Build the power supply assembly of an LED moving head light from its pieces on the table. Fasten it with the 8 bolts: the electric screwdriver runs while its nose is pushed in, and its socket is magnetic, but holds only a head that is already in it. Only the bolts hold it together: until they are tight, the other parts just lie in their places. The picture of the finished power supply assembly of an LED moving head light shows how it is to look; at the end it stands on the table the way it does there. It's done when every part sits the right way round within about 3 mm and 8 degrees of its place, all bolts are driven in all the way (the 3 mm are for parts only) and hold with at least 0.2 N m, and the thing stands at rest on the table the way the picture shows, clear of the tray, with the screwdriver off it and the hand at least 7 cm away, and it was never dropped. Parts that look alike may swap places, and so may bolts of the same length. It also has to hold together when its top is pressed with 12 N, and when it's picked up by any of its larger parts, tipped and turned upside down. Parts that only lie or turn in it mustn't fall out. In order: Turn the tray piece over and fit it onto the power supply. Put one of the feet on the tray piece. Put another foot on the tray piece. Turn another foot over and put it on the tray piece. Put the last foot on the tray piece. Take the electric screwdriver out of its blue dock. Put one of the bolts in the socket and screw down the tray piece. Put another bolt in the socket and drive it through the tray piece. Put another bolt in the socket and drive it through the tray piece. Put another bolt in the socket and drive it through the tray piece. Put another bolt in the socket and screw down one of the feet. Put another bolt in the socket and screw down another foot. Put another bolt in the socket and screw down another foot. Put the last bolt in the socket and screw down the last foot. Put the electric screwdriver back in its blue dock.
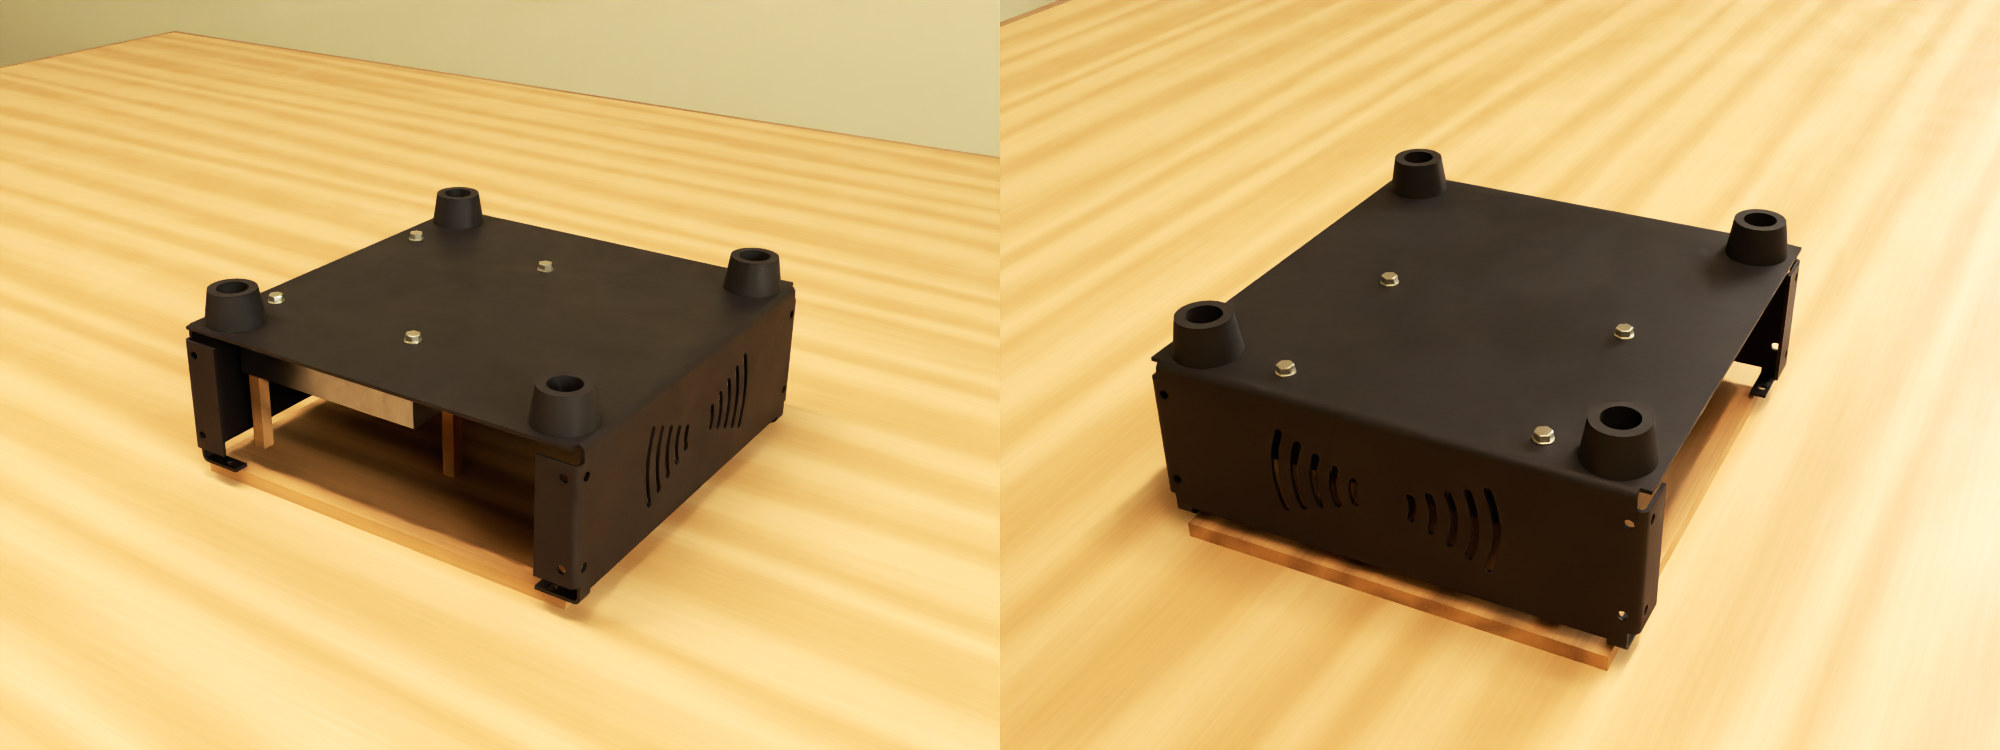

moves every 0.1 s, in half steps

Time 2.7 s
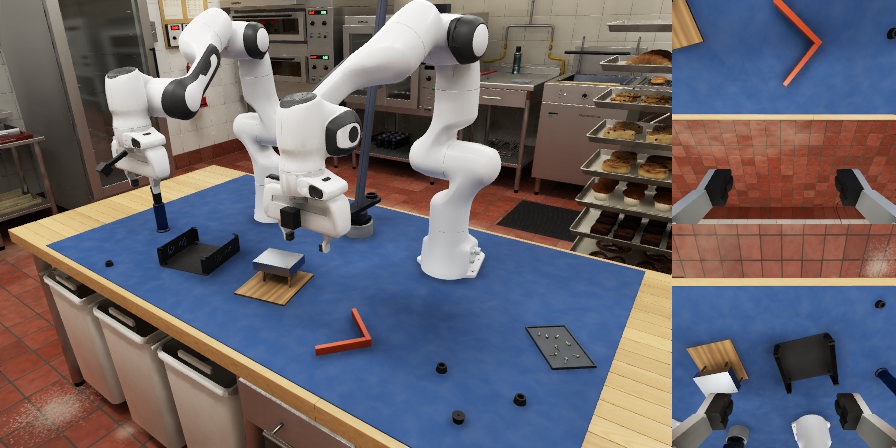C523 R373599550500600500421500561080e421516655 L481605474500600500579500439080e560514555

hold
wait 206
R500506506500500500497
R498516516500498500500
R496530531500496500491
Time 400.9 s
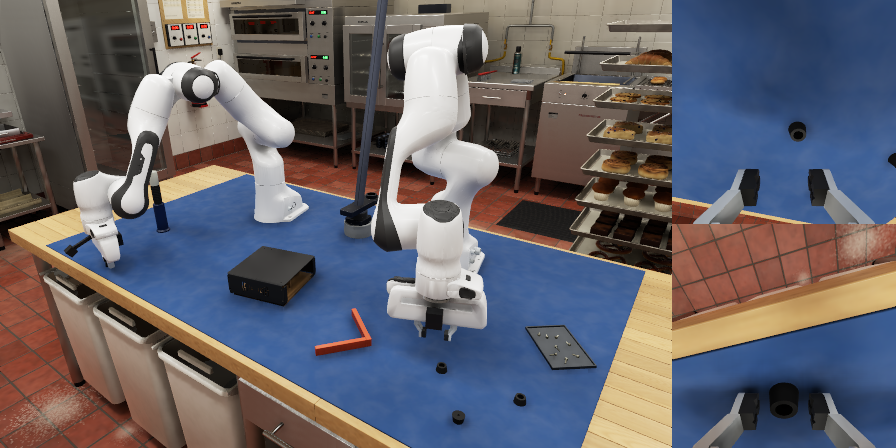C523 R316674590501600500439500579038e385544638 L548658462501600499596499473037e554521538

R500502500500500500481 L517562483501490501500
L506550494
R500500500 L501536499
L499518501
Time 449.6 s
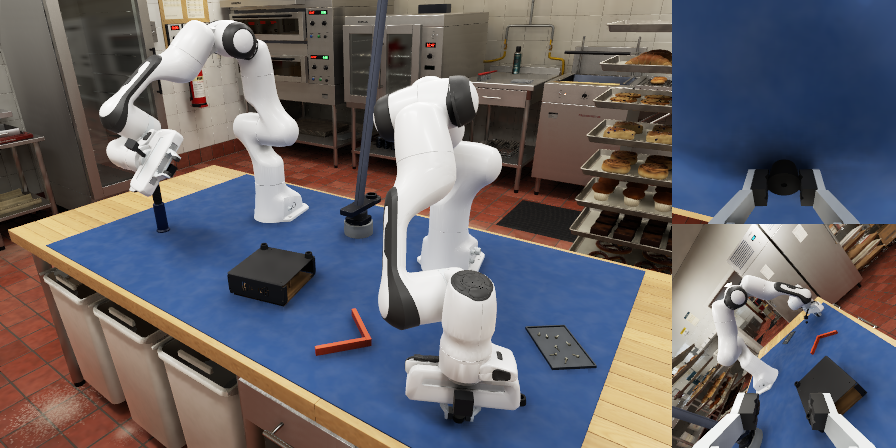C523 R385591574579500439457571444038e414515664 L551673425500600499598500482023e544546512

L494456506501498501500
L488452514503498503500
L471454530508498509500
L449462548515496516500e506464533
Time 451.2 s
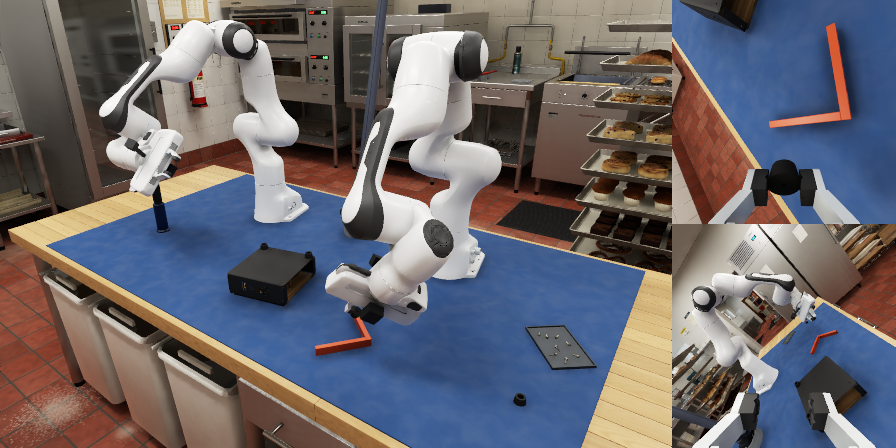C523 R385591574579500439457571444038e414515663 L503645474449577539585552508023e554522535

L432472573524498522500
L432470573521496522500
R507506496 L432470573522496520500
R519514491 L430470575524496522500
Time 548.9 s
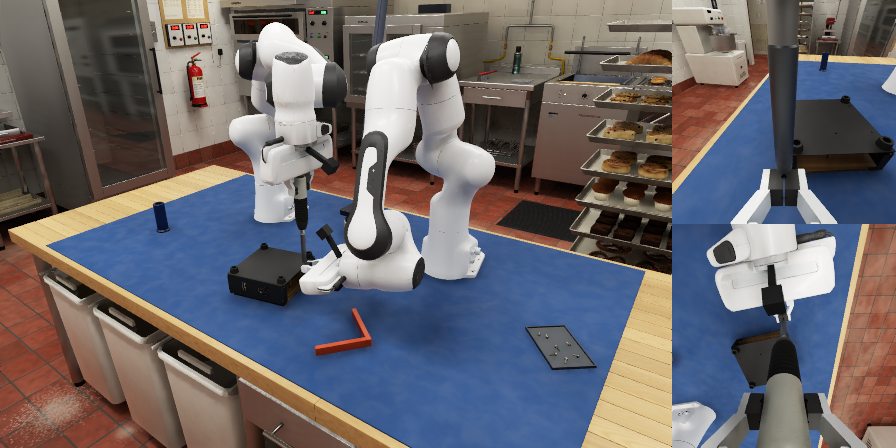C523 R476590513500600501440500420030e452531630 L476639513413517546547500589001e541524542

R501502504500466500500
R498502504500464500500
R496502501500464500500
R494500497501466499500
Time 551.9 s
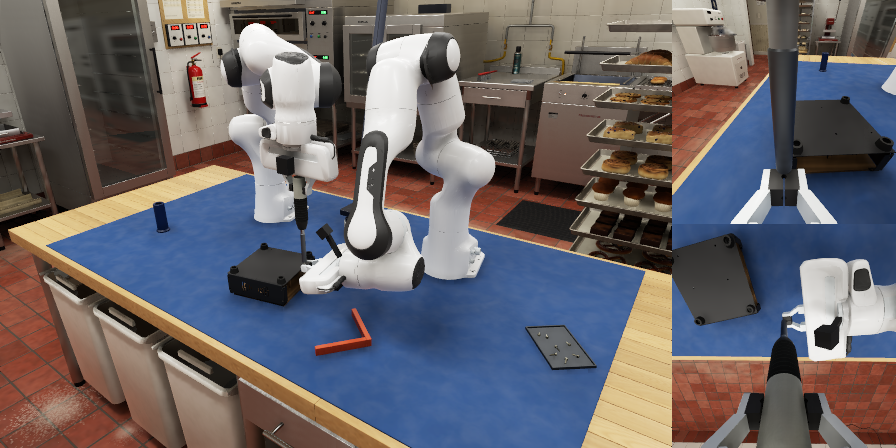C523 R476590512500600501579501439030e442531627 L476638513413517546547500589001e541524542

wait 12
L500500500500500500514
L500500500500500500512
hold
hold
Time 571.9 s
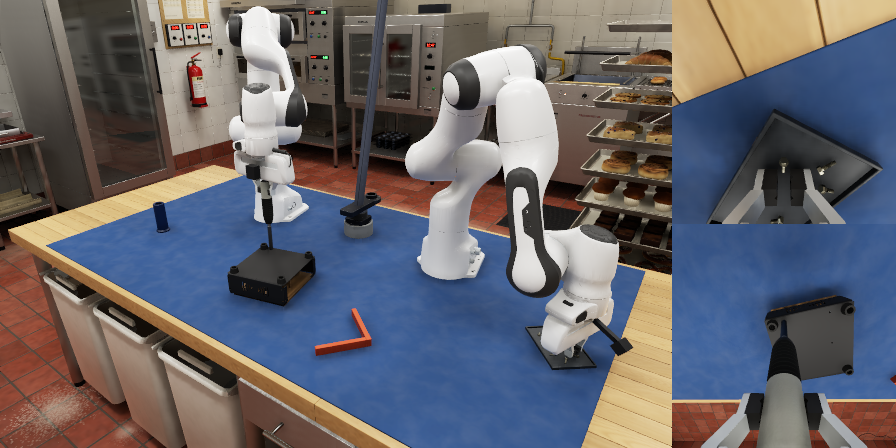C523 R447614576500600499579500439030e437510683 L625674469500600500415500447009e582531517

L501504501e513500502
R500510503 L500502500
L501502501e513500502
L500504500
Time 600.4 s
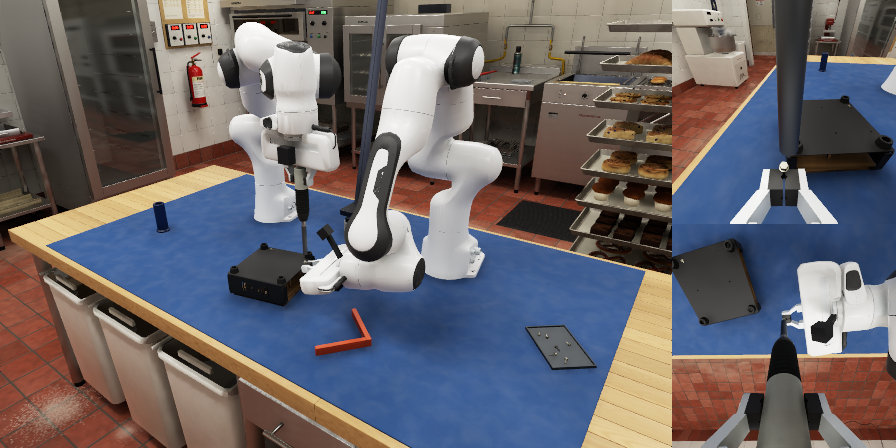C523 R477585513500600500578500438030e439531628 L476638513413517546547500588002e552523534

R497516497
R497520497
R499516499
R500512500
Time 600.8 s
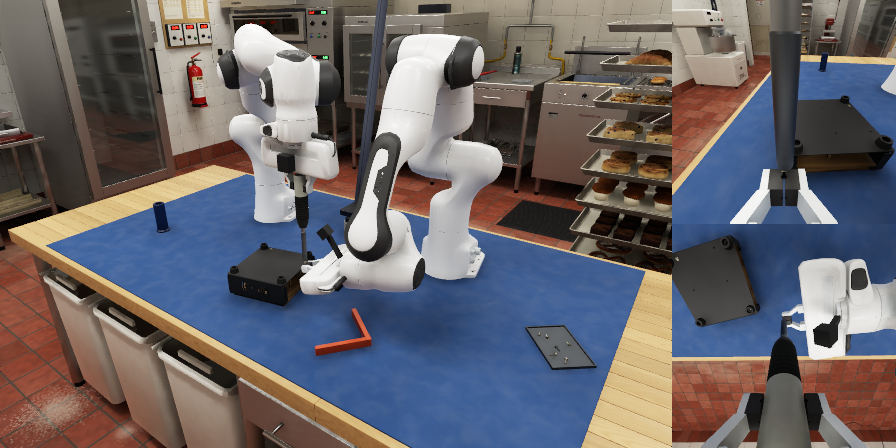C523 R476590513500600500578500438030e439532627 L476638513413517546547500588002e552523534

R500508500
R500506500
R500506500500506500500
R501504499500520500500
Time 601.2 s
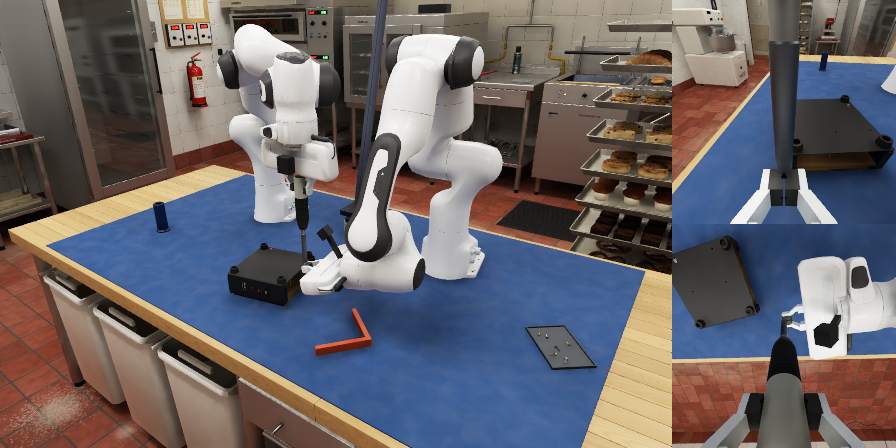C523 R476590513500600500576500435030e439532627 L476639513413517546547500588001e552523534

R501502501500532500500
R503502503500536500500
R498500504500536500500
R497502503500536500500
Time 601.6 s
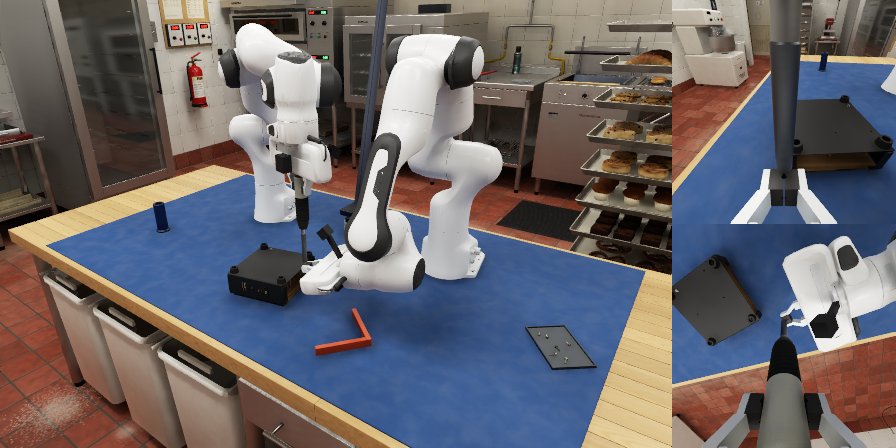C523 R476590513499600499556500417030e440531628 L476639513413517546547500588001e552523534

R494500500500536500500
R497502494501534501500
R500500494501534501500
R503502497500534500500
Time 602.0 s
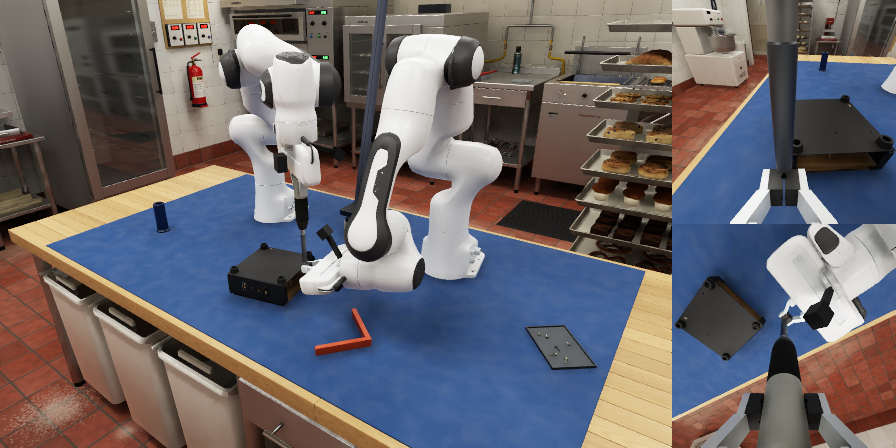C523 R476590513500600501533501405030e440532627 L476639513413517546547500588002e552523534

R504500502499536501500 L500498500
R506500506499536501500
R500498506500534500500
R494500503500534497500
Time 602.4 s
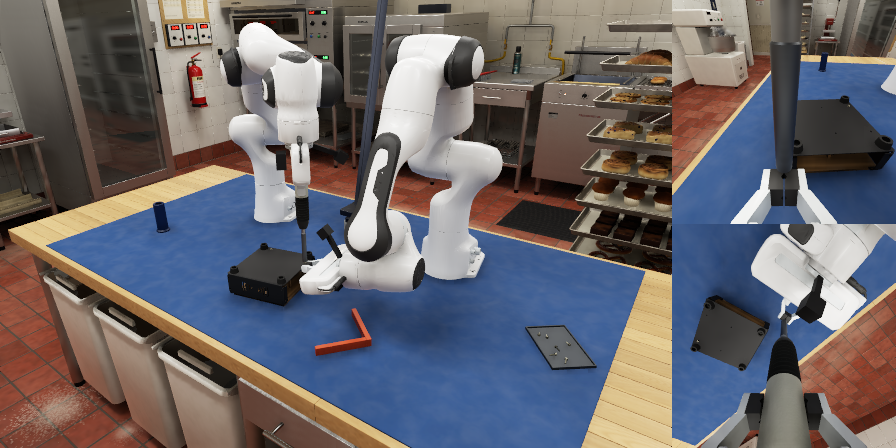C523 R476590513499600499507500400030e441531628 L476639513413517546547500588001e552523534

R494500500501534499500
R500500497501534501500
R503500497501534501500
R501500501500536500500
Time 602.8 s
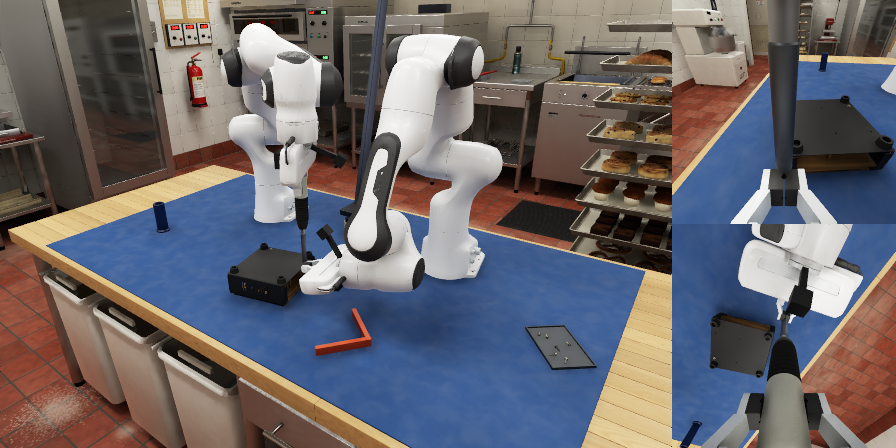C523 R476590513499600500480500402030e442531628 L476639513413517546547500588001e552523534

R501500501500544500500
R501500501500558500500
R500500500500570500500
R500500500500574500500
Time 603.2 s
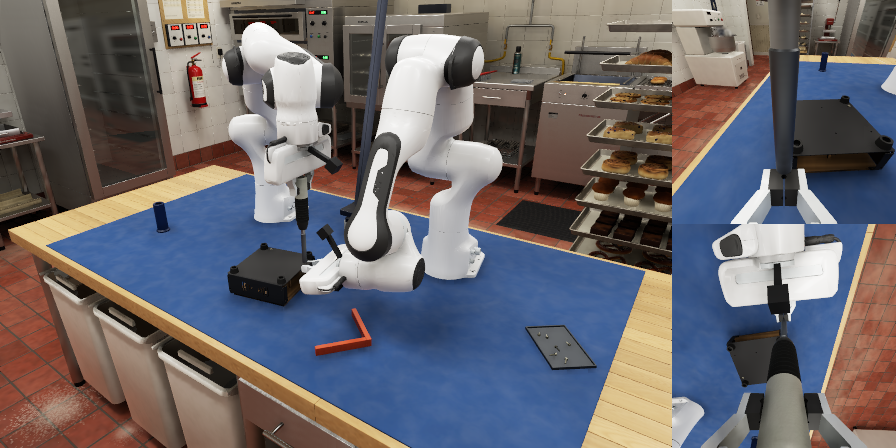C523 R476590513499600500439499421030e443531628 L476638513413517546547500588001e552523534

R500498500500556500500
R500498500500526500500
R500498500500506500500
hold
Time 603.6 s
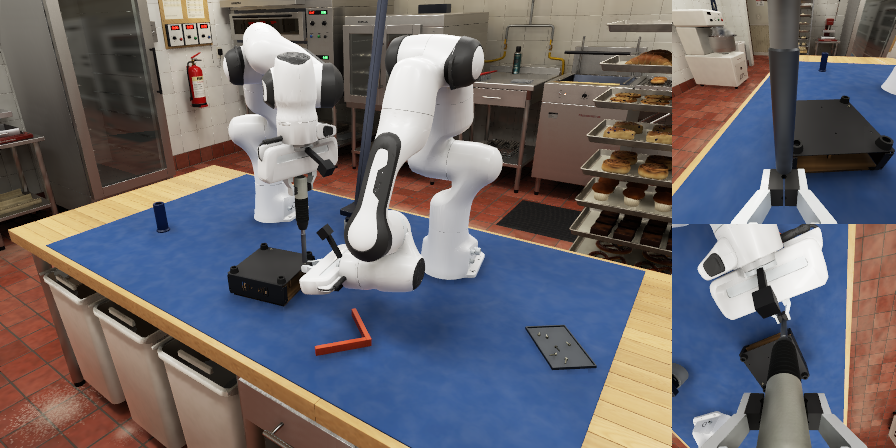C523 R476590513499600500425499434030e443531628 L476638513413517546547500588001e552523534

hold
hold
hold
Re485502495
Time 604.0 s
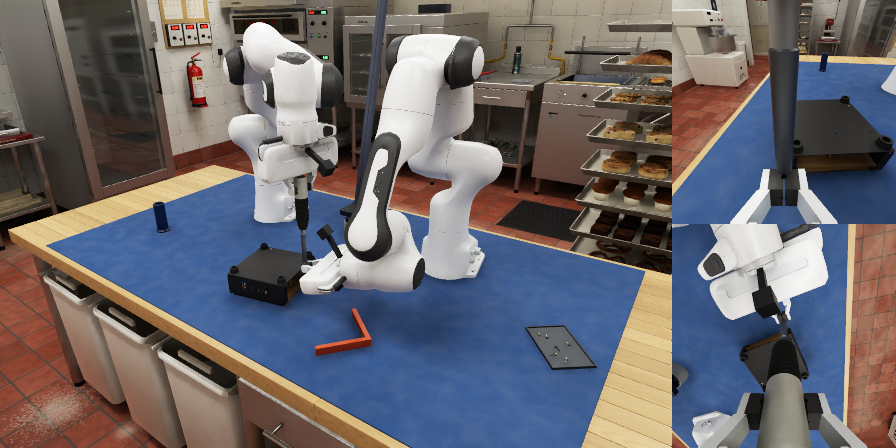C523 R477590513499600500425499434030e443531628 L476638513413517546547500588002e552523534

hold
hold
hold
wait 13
L500500500500500500514
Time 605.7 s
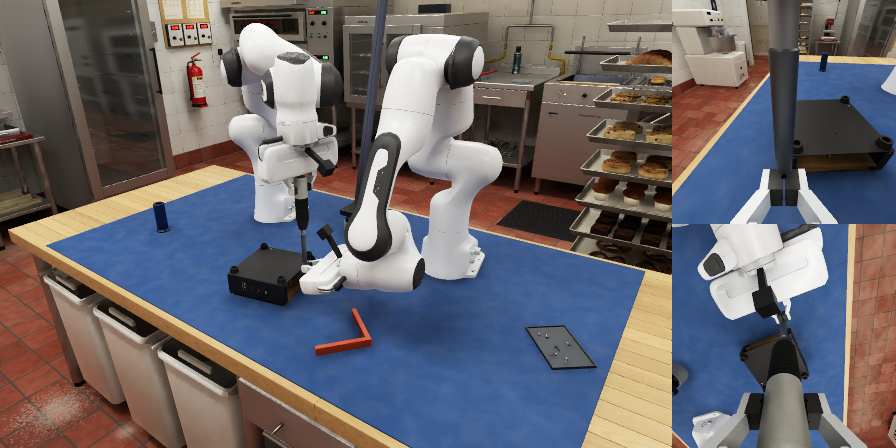C523 R476590513499600500425499434030e442531628 L476638513413517546547500588002e552523534

L500500500500500500511
hold
hold
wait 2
R501496501
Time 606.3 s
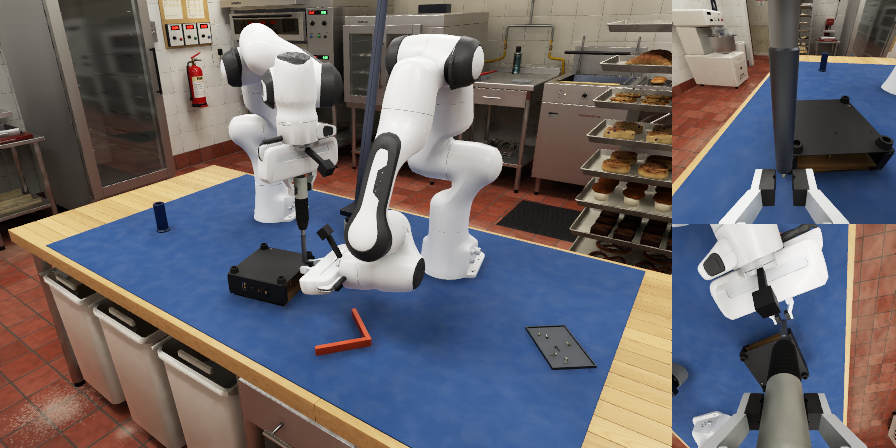C523 R476590513499600500425499434030e442531628 L476638513413517546547500588013e552523534

R500484503
R498474510 L503500497
R489482527 L516500490
R481500546 L536502482501500499500
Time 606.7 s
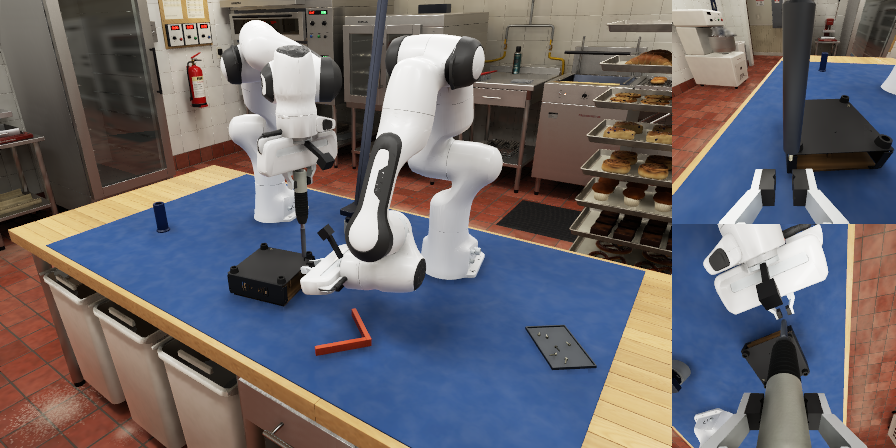C523 R476587516499600500425499434030e441529631 L477639512413517546547500588013e552523534

R470516564 L559504475504498493500
R466524574 L576506472507496485500
R463530580501498499500 L590508475515494472500
R463532583503498500500 L600512480521492461500
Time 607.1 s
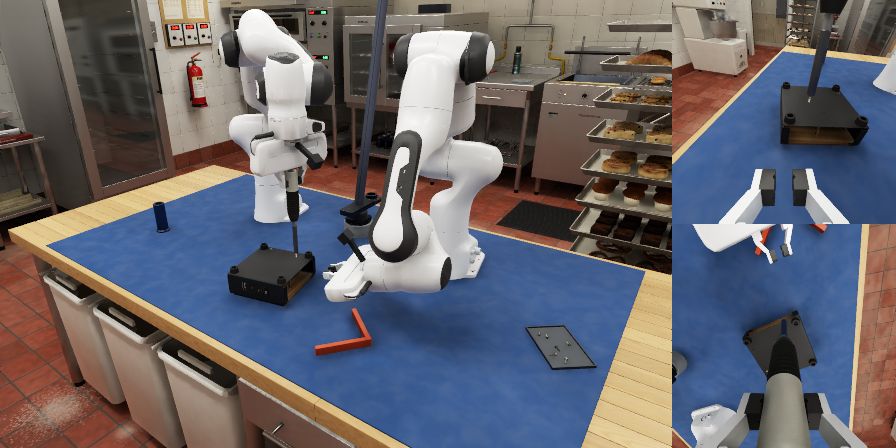C523 R469592530500600500426500433030e438519645 L492640507414524545544489589013e558521535

R463532583 L602516483522488457500
R467530578 L602518483522486454500
R472534563 L601518481521484452500
R479536545 L601518478519480454503
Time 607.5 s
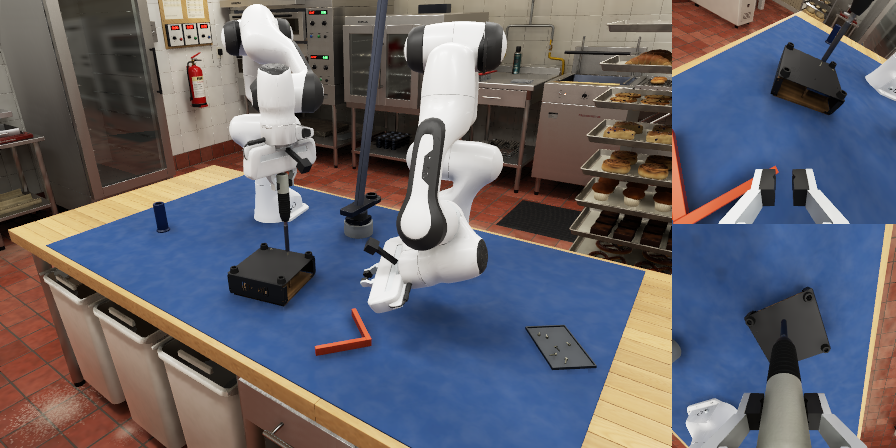C523 R462600546500600500426500433030e438514659 L514643503420543542526462589013e565517541

R488536525 L601520478519478454500
R498526510 L602520480519478454496
R501514501 L602520480518476455500
R501504499500498500500 L604520481517472457500
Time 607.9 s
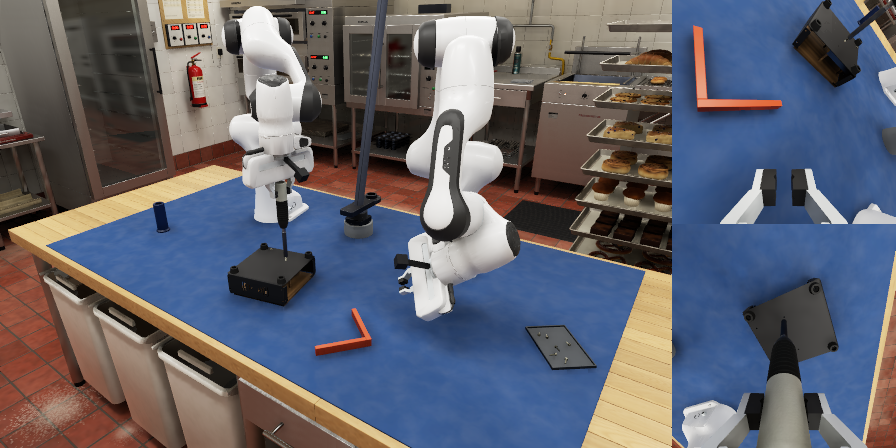C523 R461606550499600501426500433030e438513660 L535647499430562537496446584011e571515545

L604518481514470456500
R500498500 L604518481514470456500
L605516480512468458500
L607516481509466458503
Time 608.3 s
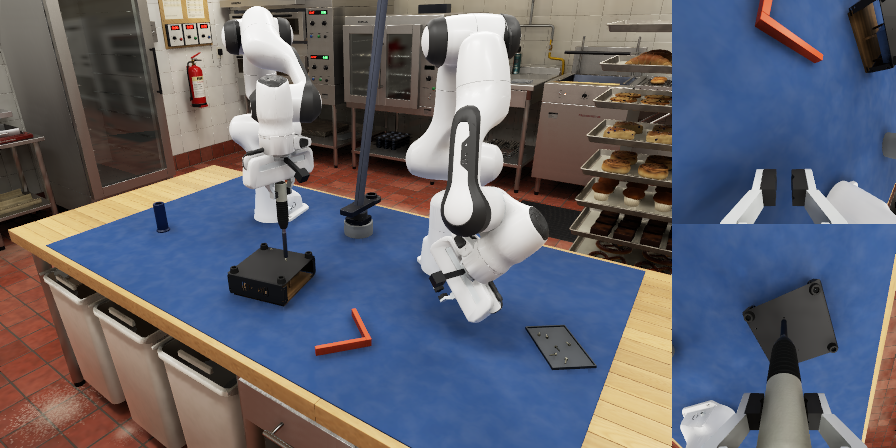C523 R461606550499600501426500432030e438513660 L558651496443577530461443572011e576514548

L605516480508464459500
L602518480507464461496
L602518480505462462500
L602518480501460463500
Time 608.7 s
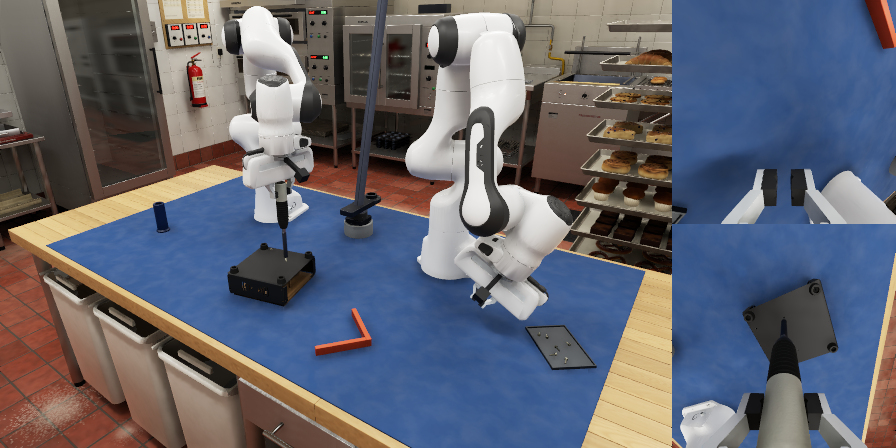C523 R461606550499600501426500432030e438513660 L579654492460589521429455554010e579514548

L595516481501462466500
L588514482501464469500
L575512483498470474500e485508476
L563510487496476479500e468508472
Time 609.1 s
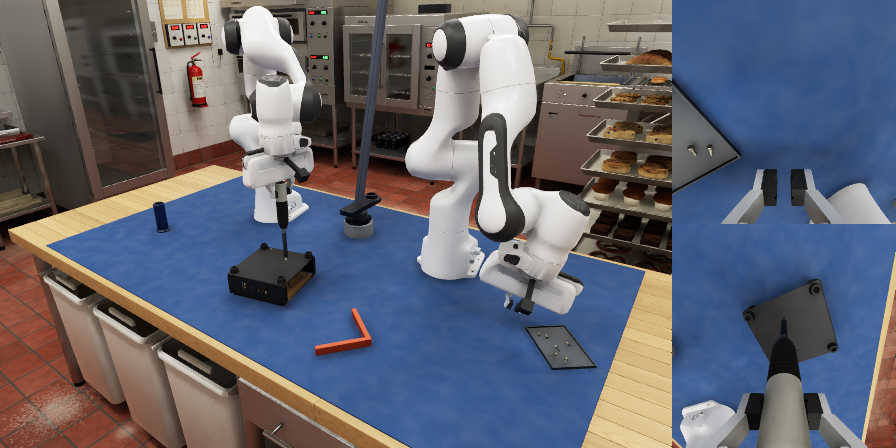C523 R460606550499600501426500432030e438513660 L598657489475596513410472532010e579515545

L555508489496478482500e461510471
R500498500 L553506489498478483503e463512469
L564510486496474479500
L585514482492464474500e460528447
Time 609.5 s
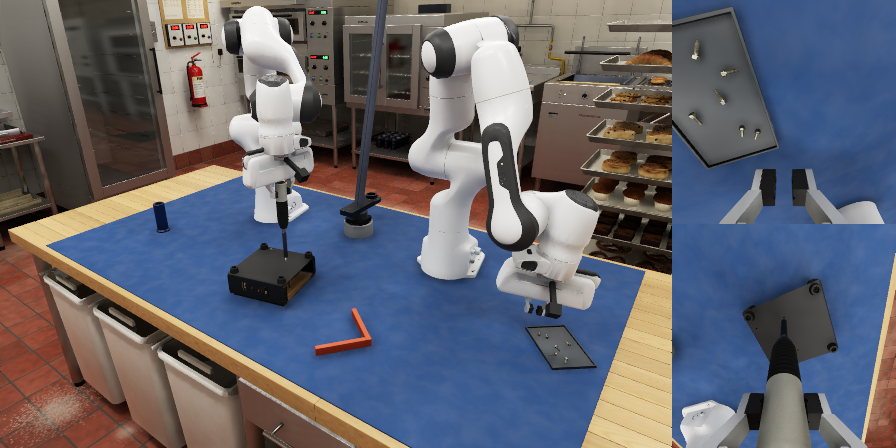C523 R460606550499600501426500432030e438513660 L610659486486599507403485516013e572518538

L587522484492462474496e456540434
L572528486492470480500e461546430
L544534491495480486500
L520534498
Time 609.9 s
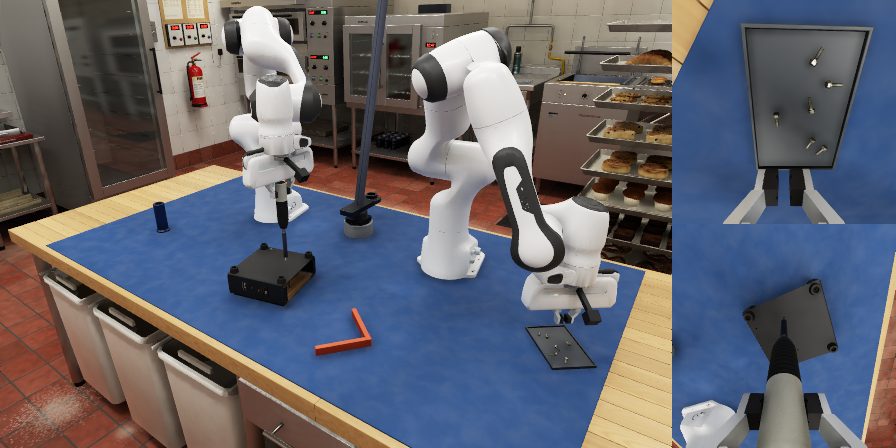C523 R460606550499600501426500432030e438513660 L625664484499600501400499494008e565526524

L503526500
L500512500499500499500
hold
hold
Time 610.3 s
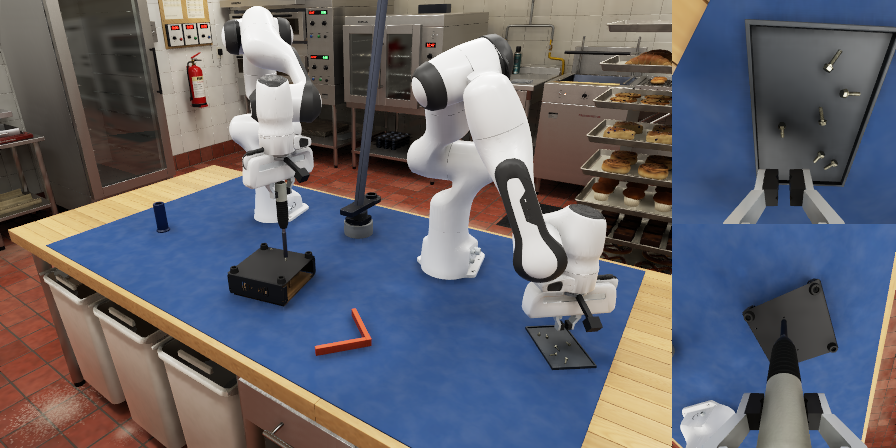C523 R460606550499600501426500432030e438513660 L626668484500600500400500493008e565529521

hold
hold
hold
hold
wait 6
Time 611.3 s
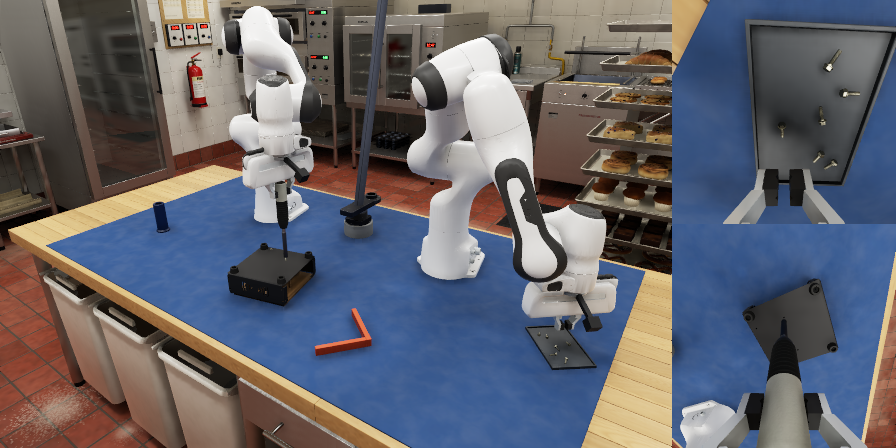C523 R460606550499600501426500432030e438513660 L626668484500600500400500493008e565529521

hold
hold
hold
hold
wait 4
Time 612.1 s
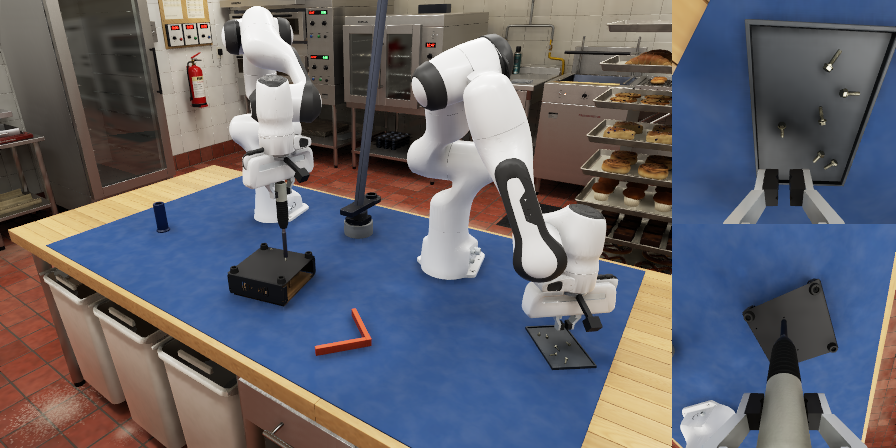C523 R460606550499600501426500432030e438513660 L626668484500600500400500493008e565529521

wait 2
R500500500
R500506500
R500510500
R500514500
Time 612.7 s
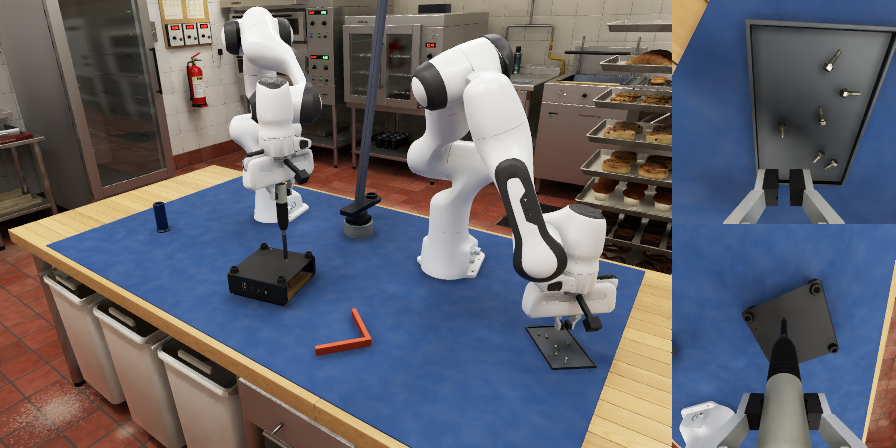C523 R460607550499600501426500432030e438514659 L626668484500600500400500493008e565529521

R500514500
R500512500
R500510500
R500508500
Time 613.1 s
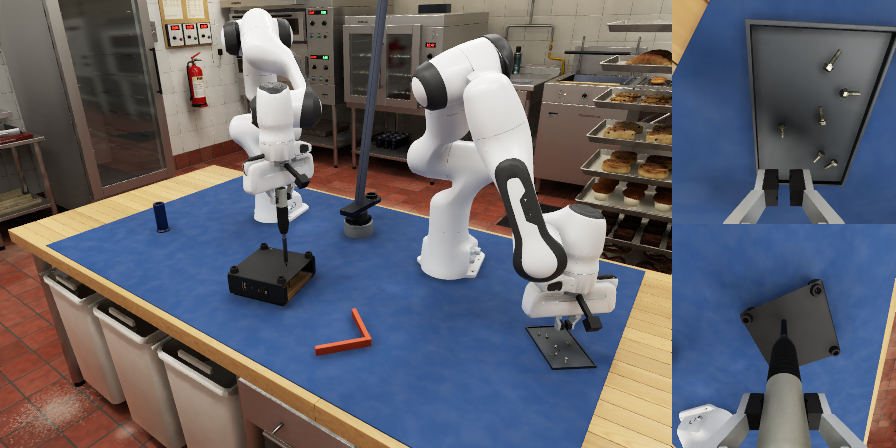C523 R460610550499600501426500432030e438514658 L626668484500600500400500493008e565529521

R500506500
R499504499
hold
R501502499
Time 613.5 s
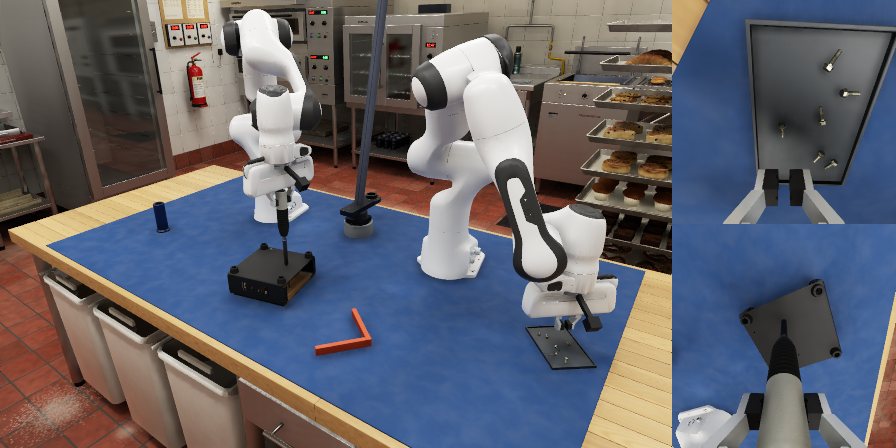C523 R460611549500600501426500432030e438514657 L626668484500600500400500493008e565529521

R503500500
R503502503
R500502506
R496500504
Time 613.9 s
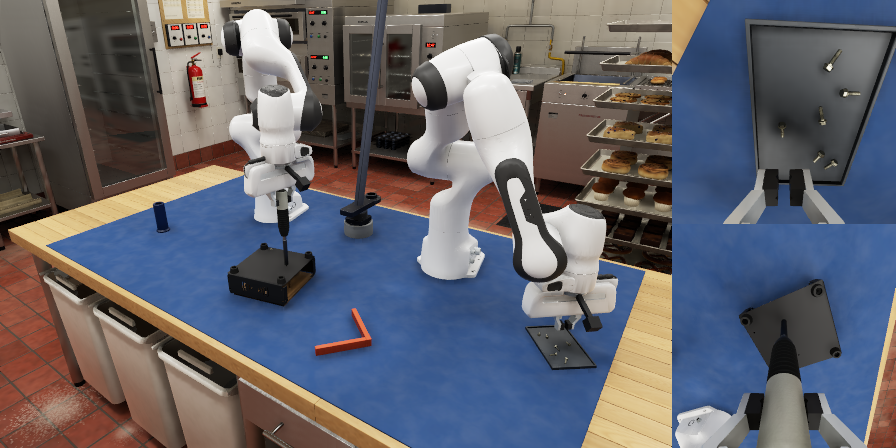C523 R461611550499600500426499432030e438514658 L626668484500600500400500493008e565529521

R494500500
R496502496
R502502496
R504500499
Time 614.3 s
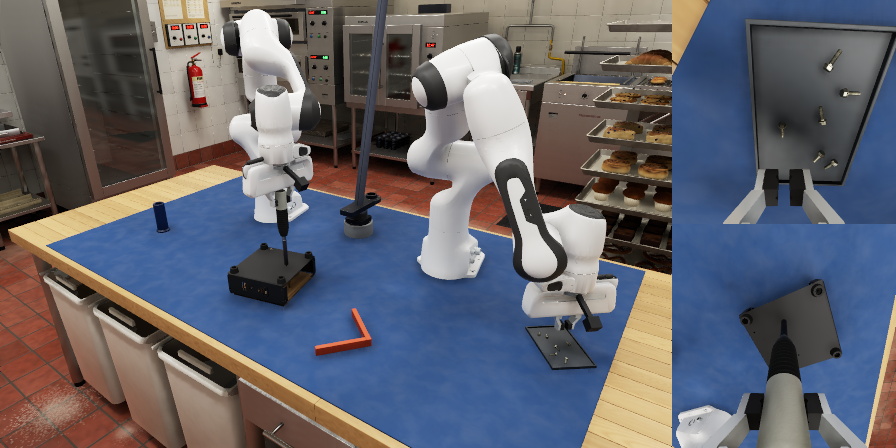C523 R460611549500600501426501433030e438514657 L626668484500600500400500493008e565529521

R504500502
R503500503
R500500503
R497500503
